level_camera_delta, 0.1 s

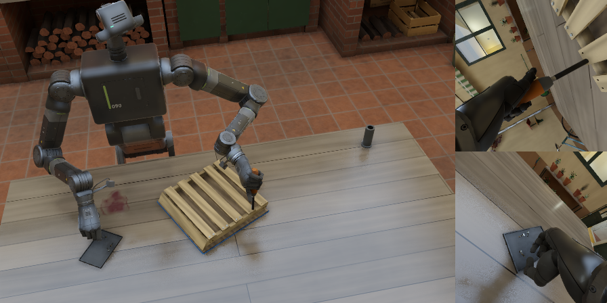R -541 1395 1051, 0 100 0, 28 0 -96, 2, tips 18 34 107, 18 60 108, 7 44 74, -10 40 66, -21 39 60. L 94 1223 1125, 92 33 -20, 23 -7 97, 0, tips 65 -96 78, 22 -30 71, 6 -28 61, -11 -27 54, -28 -39 69. Base. Camera 1415, -3 68 73, 100 4 0

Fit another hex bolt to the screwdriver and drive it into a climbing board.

R500500500500500500499t500500500i500500500m500500500r500500500l500500500 L500506501501500499500t499501502i500501496m500498498r500499497l500499499
